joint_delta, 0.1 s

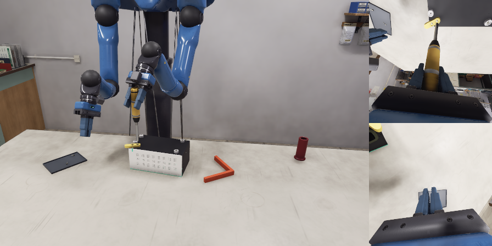R joints -9 10 110 -5 -93 123, 571 -158 136, 47 -1 -88, 79 -43 43, 8. L joints -17 20 120 1 -100 -2, 589 50 277, 59 -21 -77, 34 94 0, 34. Torso joints 657. Base. Camera 1505 341 609, -91 -10 -39, -11 99 1

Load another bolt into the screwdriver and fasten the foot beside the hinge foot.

R525558426496411659501 L500501500500499500490 B500500500
